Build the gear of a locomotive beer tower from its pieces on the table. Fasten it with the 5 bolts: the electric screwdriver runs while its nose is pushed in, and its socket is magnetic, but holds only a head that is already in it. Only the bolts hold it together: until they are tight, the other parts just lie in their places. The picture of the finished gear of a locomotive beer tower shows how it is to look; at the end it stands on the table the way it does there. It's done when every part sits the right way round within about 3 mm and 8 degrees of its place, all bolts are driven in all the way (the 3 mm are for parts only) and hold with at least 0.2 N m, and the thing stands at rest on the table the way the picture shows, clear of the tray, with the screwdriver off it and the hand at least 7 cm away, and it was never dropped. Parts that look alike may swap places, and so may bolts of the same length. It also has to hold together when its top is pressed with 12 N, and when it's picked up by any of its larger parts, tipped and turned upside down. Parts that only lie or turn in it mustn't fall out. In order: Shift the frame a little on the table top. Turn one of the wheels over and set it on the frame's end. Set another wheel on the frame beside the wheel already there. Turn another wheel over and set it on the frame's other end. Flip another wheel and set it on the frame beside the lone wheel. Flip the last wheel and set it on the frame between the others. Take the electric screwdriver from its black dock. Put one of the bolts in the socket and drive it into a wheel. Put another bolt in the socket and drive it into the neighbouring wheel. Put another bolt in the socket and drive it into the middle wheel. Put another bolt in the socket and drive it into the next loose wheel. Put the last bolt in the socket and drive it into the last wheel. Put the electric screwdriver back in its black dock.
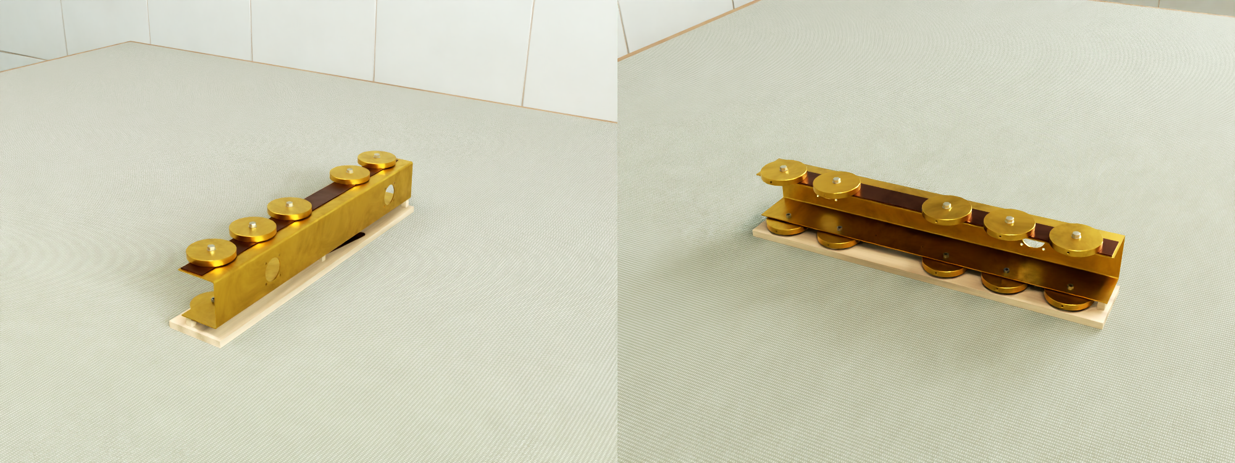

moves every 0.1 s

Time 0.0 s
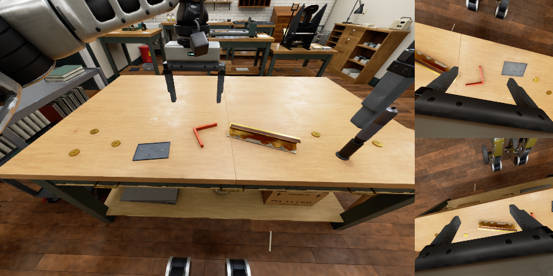C544 R572533290500600500400500503110e616489234 L493548336500600500400500503110e431511304 E502544

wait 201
B500500501
R498500502500499500500 L497500500500499500500 B500500510
R493500507500497500500 L489500499500497500500 B500500527
R486500513500495500500 L478500498500495500500 B500500545
R482500515500494500500 L472500498500494500500 B500500556
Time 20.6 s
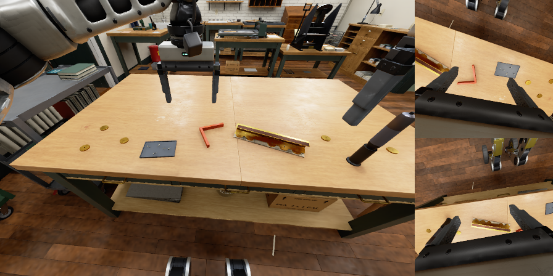C544 R569534293500600500400500499110e614486237 L488548335499600500400499499110e426511303 E502544

R484500513500494500500 L476500497500494500500 B500500559
R491500508 L487500498 B500500553
R500500500500500500500 L500500500500500500500 B500500540
R509500492500503500500 L514500501500503500500 B500500522
R517500486501506500500 L524500502500506500500 B505500507
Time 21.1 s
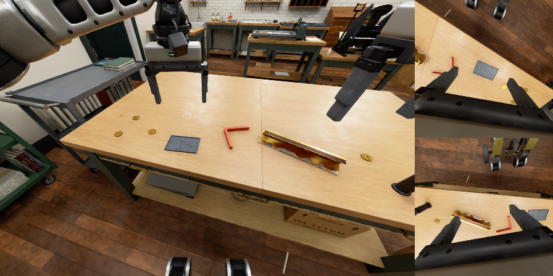C544 R566533295500600500400500495110e612483240 L484548335500600500400500495110e423512302 E502544

R518500485501507501500 L527500502500507501500 B517500499
R513501490500505501500 L521501503500505501500 B533500498
R507501496 L511502504499502500500 B547500500
R502501500499501499500 B554500501
R500500500 L501500501 B554500500
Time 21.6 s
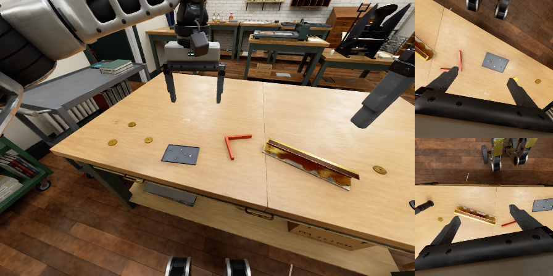C544 R572533290500600501400500503110e616489234 L493548336499600500400499502110e431511304 E502544

B546500500
B533500500
B517500500
hold
hold
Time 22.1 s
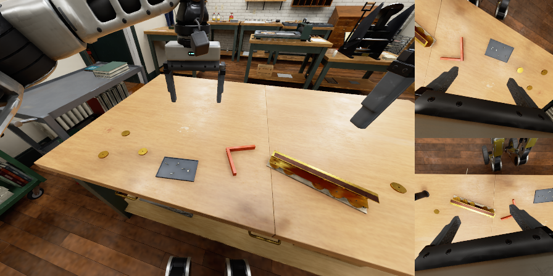C544 R572533290500600500400500503110e616488234 L493548336499600499400499502110e431511304 E502544

hold
hold
hold
hold
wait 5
E498500
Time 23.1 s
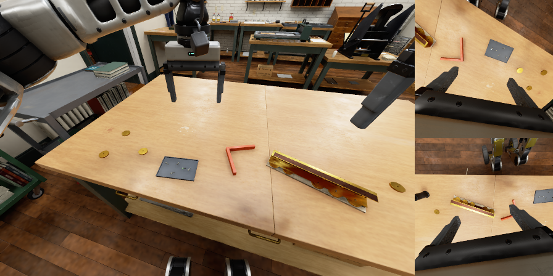C544 R572533290500600500400500503110e616489234 L493548336499600500400499502110e431511304 E502544

E481502
E452506
E419510
E397513
E394513
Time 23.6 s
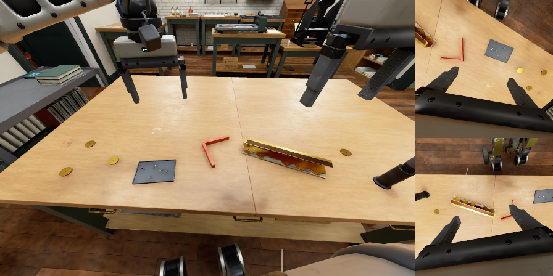C546 R552533308500600500403500476110e610488266 L464548330500600500403499475110e414511283 E486546

E412511
E445507
hold
hold
hold
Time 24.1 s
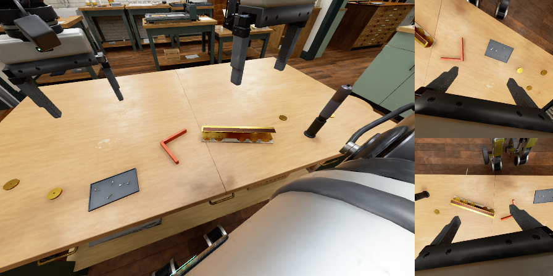C548 R526532320500600500415500447110e594487298 L436547315500600499415499447110e402510254 E468548

hold
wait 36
R501500501500501500500
R503500502500503501500
R505500503500506502500
R506500503500508502500e507504495
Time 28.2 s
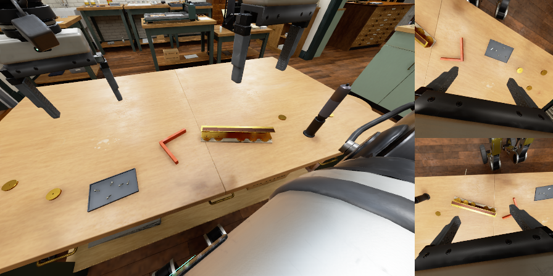C548 R527532321498600500412499453110e595488298 L435547315500600499415499447110e401510254 E468548

R508501504500510502500
R509501506499512503500e510506494
R511502507499515504500
R512503507499517504500e513511492
R513504506498517505500
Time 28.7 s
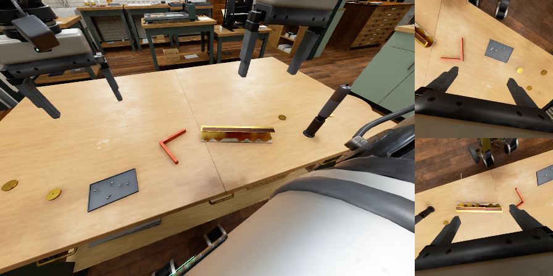C548 R533533325491600500403492477110e601493295 L435547315500600499415499447110e401510254 E468548

R513505507497518505500e514515493
R513507507496520506500
R511508507496521506500e513518494
R510510506495521506500
R508511506494521506500
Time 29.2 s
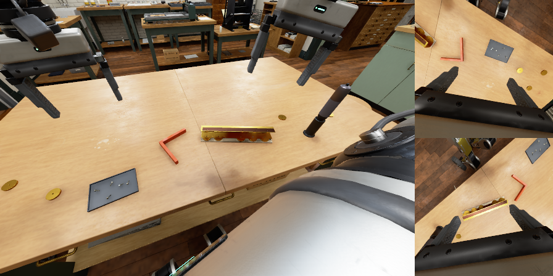C548 R539537328479598497403480515110e608503292 L435547315500600499415500447110e401510254 E468548

R506513505492521506500
R503514505492520506500e507525502
R499515505491519506500e506528506
R495516504490519505500e503527509
R492516504489518504500e500525511
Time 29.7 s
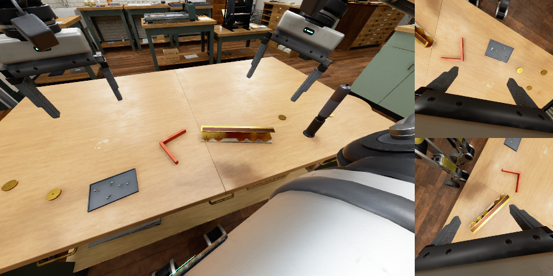C548 R539545331467594491419476553110e612516294 L435547315500600500415500447110e401510254 E468548

R489516503489516503500e497524513
R486515502490515502500e495522515
R483514501490515500500
R481512501490514499500
R480512501490513498500
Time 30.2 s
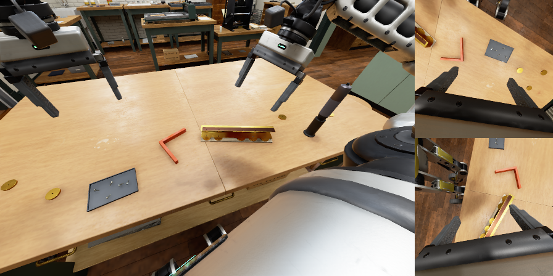C548 R530552332462591483437488577110e608526302 L435546315500600500415500447110e402509254 E468548

R479510500491512496500e486509520
R479509499493511495500e486502519
R480508499495511494500e486497517 Le500501500
R482507499496511492500e485496517
R482502500496513490500e481490520
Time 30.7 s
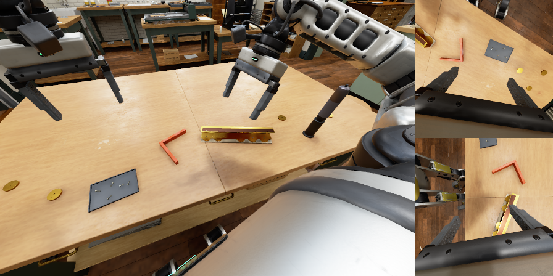C548 R521559331467592480452502588110e601532311 L435548315500600499415499447110e401512254 E468548

R482501501497514488500e480484519 Le501500500
R486505501499512489500e484486514
R491502503501512490500e485484511
R493499503502511490500e487481509
R496501503502511491500e488483507
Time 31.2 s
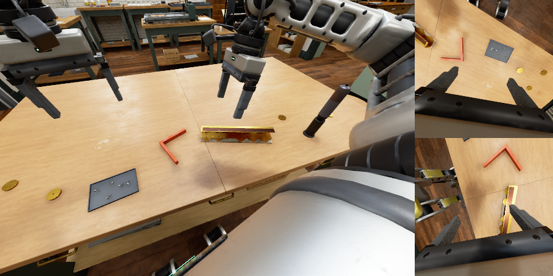C548 R515559332482597485474510596110e593523319 L435547315500600500415500447110e401510254 E468548

R497501505503511491500e489483505
R499500505504511492500e491484503
R500499506504510493500e492485502
R501498506504509493500
R502499506504509494500e494486500
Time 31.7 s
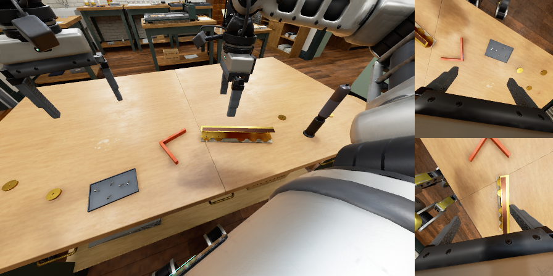C548 R514559335494600494494505600110e588514321 L435547315500600499415499447110e401510254 E468548

R503499505504508495500
R503498504504506496500e497489498
R503498503503505497500
R502498503502504498500
R501499502501503498500e498494500
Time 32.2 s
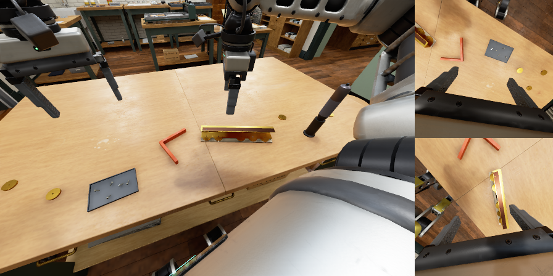C548 R516557337499600500505500600110e586509321 L435546315500600499415499447110e401510254 E468548

hold
hold
hold
hold
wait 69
R500501500500500500497
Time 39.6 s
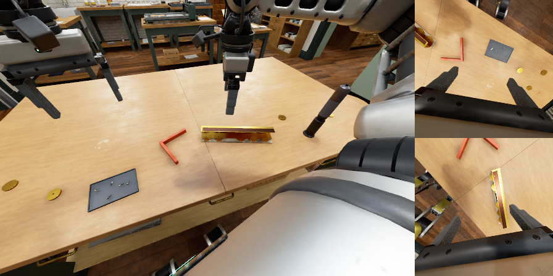C548 R516558337500600500506500600110e586508321 L435547315500600499415499447110e401510254 E468548

R502504502 L498503497500499500500
R505508505500500500492 L494506493500497500492e493498491
R509516510500499500500 L487510486500495500500
R513523515500499500488 L481513479500493500492
R518530518500499500500 L476518473500490500500
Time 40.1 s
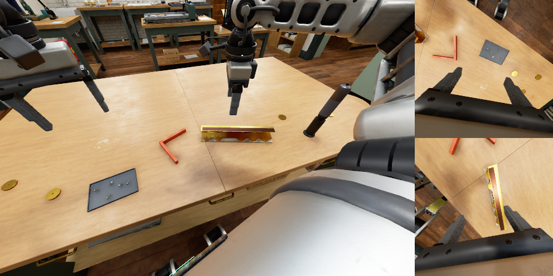C548 R520565342500600500505500600087e588512320 L429551308500600500420499439095e396511248 E468548

R521535519500499500489 L474521469500489500492
R522536521500499500500e512514495 L473522466500489500500
R522535522501499500492 L472523466500489500493
R519535520501499500500 L470524467499488500500
R516536516500499500500 L470524468499488500492
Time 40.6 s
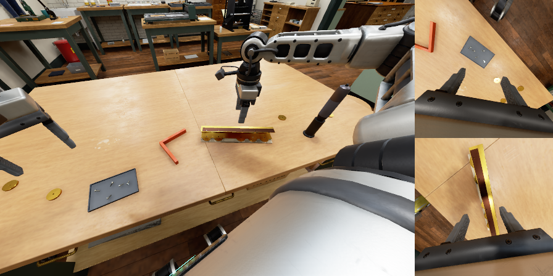C548 R531585353500600500503500600068e594520318 L414564290500600500435499424072e383518229 E468548

R510532511 L471523468500489500500
R506527506 L472524467500489500492
R502518502 L473524467500489500500
R501511501501500500503 L474523468499489500494
R500505500 L476521471500489500500
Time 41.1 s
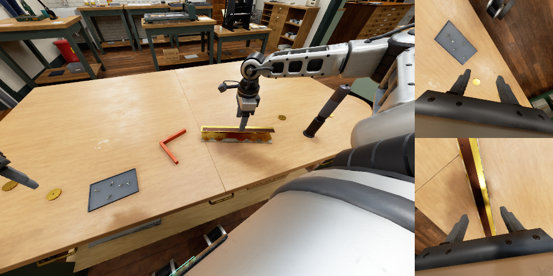C548 R534596356500600501502499600071e594524319 L399577273500600500452500412058e377526206 E468548

R500502500500500500495 L478518474500491500500
L483513480500494500500
L489507488500496500500
L495503494
L499501498499499500503
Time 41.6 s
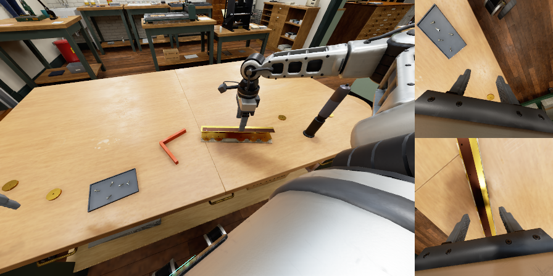C548 R534596356500600500502500600066e593524319 L393582265500600500460500408058e378529195 E468548

hold
hold
L500500500500500500495
hold
hold
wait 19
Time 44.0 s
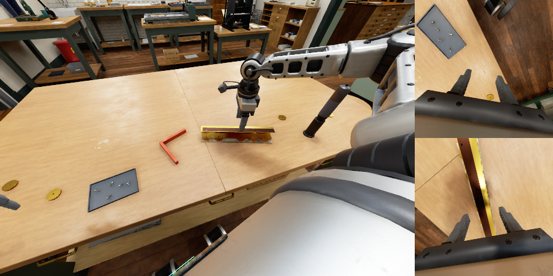C548 R534596356500600500502500600066e593524319 L393582265500600499461500408056e378529195 E468548

R500502499
R500505499
R500511500e500507501
R499516501 Le500496500
R500520501e498508503
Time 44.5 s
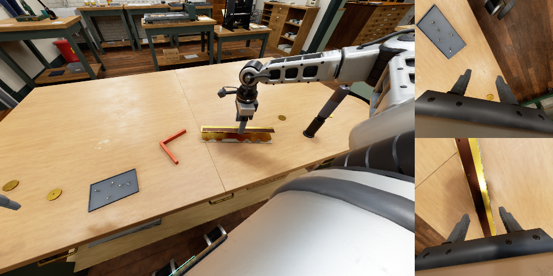C548 R534602356500600500502500600066e593526320 L393582265500600499461499408056e378529195 E468548

R500521500
R500521499
R499518500
R500514500
R500509500
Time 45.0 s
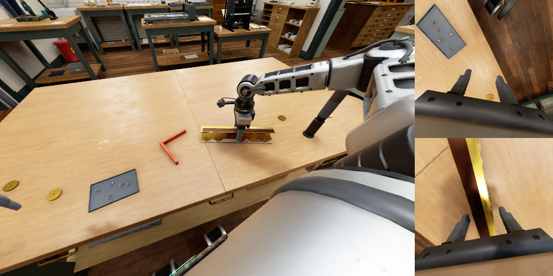C548 R534612355500600500502500600066e591529321 L393582265500600499461499408056e378529195 E468548

R500505500
hold
R500500500
R500500500500500500460
R500500500500500500460
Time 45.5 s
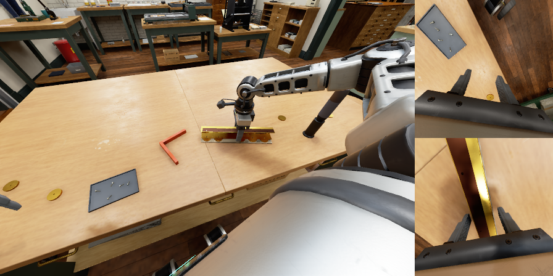C548 R534613355500600500502500600045e591529321 L393582265500600499461500408056e378529195 E468548

R500500500500500500460
R500500499500500500490
R500500499500500500490
R500500499500500500490
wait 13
R500498499
R500495500
R501489500
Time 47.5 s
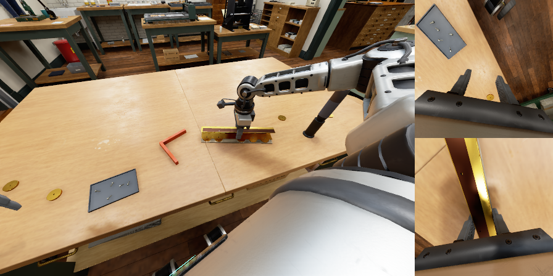C548 R534612355500600500502500600035e591529321 L393582265500600499461499408056e377529195 E468548

R500483500500499501500
R501480496500496501500
R502481493500493500500
R505485489500490500500
R507490486500487500500
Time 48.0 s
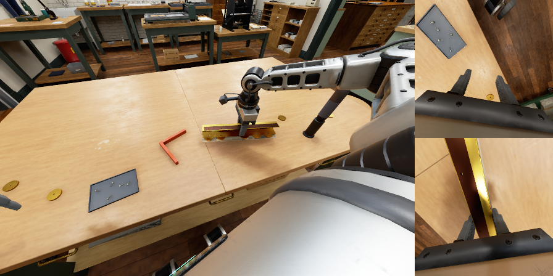C548 R536604352500600500490500599035e595528318 L393582265500600499461499408056e378529195 E468548

R508497484500485500500
R507503484500485500500
R507509487500489500500
R505511491500493500500
R503512495499496500500
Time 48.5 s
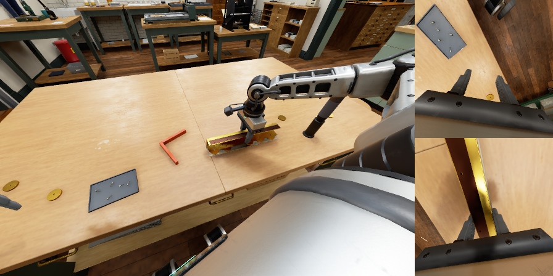C548 R539608345500600500469500595035e600530313 L393582265500600499461499408056e377529195 E468548

R501511497
R500508499
R500505500
R500501500
R500500499
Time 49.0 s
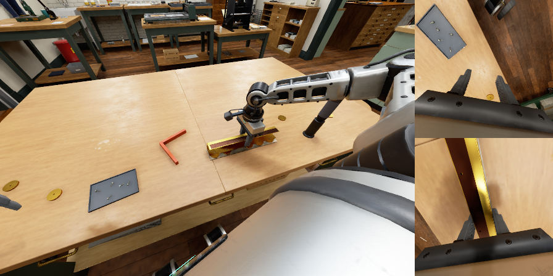C548 R539613345500600500469500595035e599531314 L393582265500600499461499408056e377529195 E468548

hold
R499501500500500500526
hold
hold
R501500499500500500500
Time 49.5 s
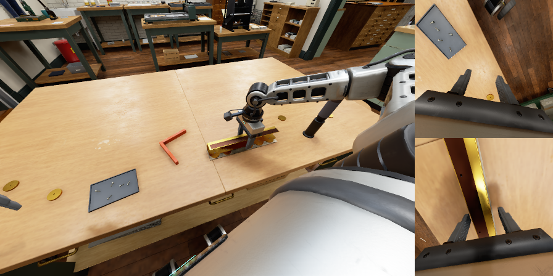C548 R539613345500600500469500595061e599531315 L393583265500600499461499408056e378529195 E468548

hold
hold
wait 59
R500497500
R500492500
R499484500
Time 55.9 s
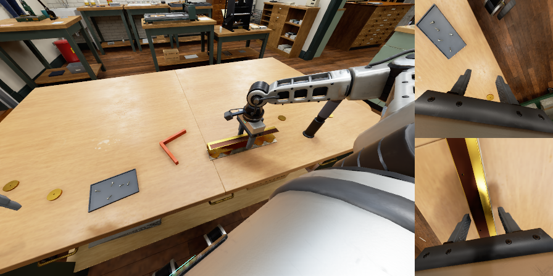C548 R539611345500600500469500595061e599531314 L393583265500600499461499408056e378529195 E468548

R500476501
R505472504500498500500
R511473508500497500500
R520481514500495500500
R529489520500493500503
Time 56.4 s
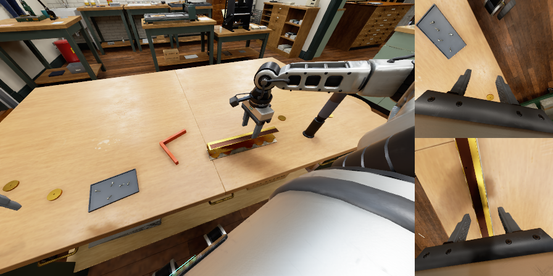C548 R543598348499600501464499593061e603530309 L393583265500600499461500408056e378529195 E468548

R535497525499491500500
R538501529500490500495
R539504530500489499500
R539505530500489499500
R539504531500489500500
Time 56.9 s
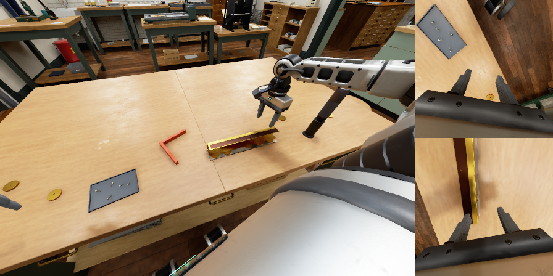C548 R564599363500600500448500585059e606531306 L393582265500600499461500408056e378529195 E468548

R540503531501489500500
R540502531501489500500
R540502531501489499497
R539504530500489499500
R539506529500489499500
